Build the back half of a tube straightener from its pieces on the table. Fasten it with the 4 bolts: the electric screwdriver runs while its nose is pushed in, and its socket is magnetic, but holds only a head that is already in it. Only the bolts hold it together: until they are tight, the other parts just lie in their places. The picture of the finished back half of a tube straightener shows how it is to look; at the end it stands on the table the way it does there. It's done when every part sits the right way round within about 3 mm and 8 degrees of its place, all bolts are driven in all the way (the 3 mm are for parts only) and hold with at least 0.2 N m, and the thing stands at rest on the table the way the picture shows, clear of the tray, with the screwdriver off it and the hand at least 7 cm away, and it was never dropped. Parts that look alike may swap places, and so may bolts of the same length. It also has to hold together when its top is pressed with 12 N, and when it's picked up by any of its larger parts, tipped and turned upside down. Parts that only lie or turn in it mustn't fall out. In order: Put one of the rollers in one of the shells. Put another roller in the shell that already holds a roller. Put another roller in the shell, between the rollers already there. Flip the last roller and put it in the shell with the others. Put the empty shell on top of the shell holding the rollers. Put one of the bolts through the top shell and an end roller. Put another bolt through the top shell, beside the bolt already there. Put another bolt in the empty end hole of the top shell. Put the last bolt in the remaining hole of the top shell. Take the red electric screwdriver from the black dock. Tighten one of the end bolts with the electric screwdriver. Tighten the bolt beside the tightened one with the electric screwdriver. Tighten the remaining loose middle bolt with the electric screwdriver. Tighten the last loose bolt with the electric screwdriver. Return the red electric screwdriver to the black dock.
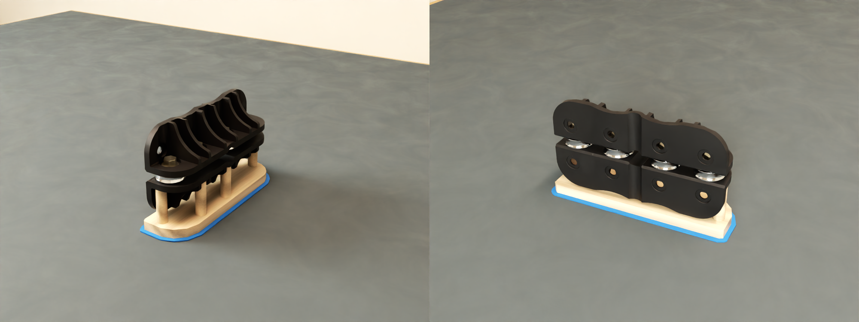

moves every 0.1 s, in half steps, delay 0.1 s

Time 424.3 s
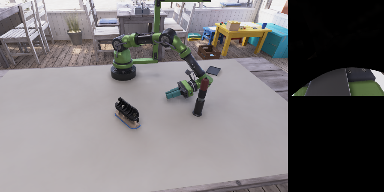C536 R535639447406528479522500402009e534571480

R500504500
hold
R499504498
R500500500
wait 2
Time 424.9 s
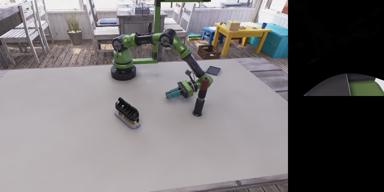C536 R535640447406528479522500402009e535572480

hold
hold
hold
R499500498500500500515
R499500498500500500510
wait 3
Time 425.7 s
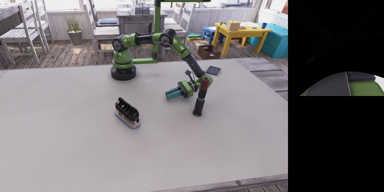C536 R535640447406529479522500402023e534571480

hold
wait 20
R500492500502500499500
R500484500502500496500
R501484502502500489500
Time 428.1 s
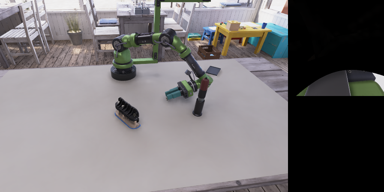C536 R535638447407529479522501402019e534570480

R501490502503500481500
R501496502507502471500
R503502500508502465500
R503506500509502460500
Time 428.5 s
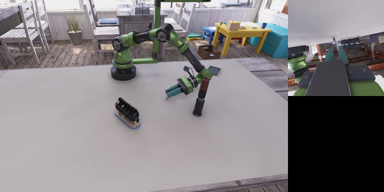C536 R535637447411542480522500402019e529563476

R504508499509502457500
R504506499509502457500e428460460
R506506501509502457500
R508504501511502456500
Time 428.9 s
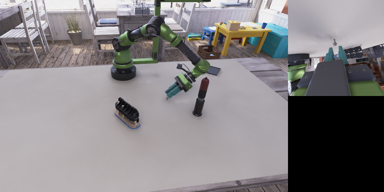C536 R536638447431571485520500402019e511552467

R508504501511502456500
R507504503508502455500
R508504501508502455500
R508502501509502457500e420484480
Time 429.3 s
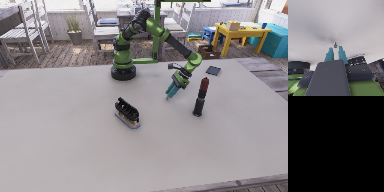C536 R538639448457590491519500402019e495546462

R508502501509502460500
R507500500506500467500
R506500501506500474500
R503500500505500479500
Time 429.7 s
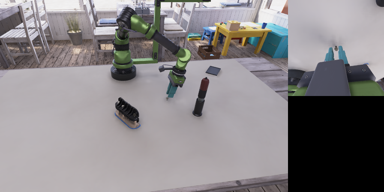C536 R539639448483598496518500402019e481544460

R503500500502500486500
R503500500501500492500
hold
hold
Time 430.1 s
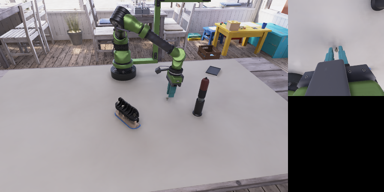C536 R540639448492600498518500402019e478544459

hold
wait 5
R498504501500498500500
R500512503500494500500
R500514503500492500500
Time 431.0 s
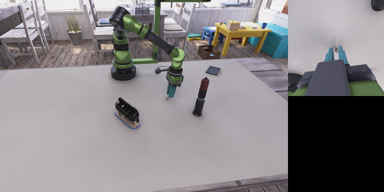C536 R540640448492600499520500402019e478544459

R498512501
R497508500
R500508500
hold
